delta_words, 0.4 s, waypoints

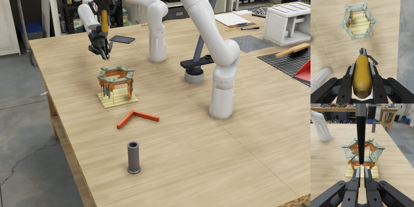R -244 664 1573, 41 41 -81, -89 0 -45, 8. L -231 474 1551, 0 100 -1, -96 0 -27, 30. Camera 827, 0 51 86, 100 0 0

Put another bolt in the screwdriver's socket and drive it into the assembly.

R down 5 near 4 tipaway 0 open 1 L right 33 up 1 near 22 cw 20 close 30
